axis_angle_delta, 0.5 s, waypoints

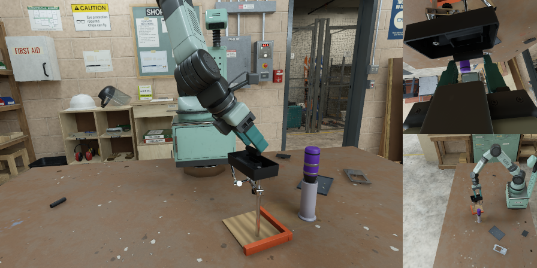R 413 96 237, -18 62 -76, -96 -27 1, 48. Camera 917 -73 391, -97 7 -24, 8 100 -4

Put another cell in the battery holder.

position: -0.1 -0.2 -1.5; rotation: 0.31 -0.95 0.00 4.5; gripper: 3.8
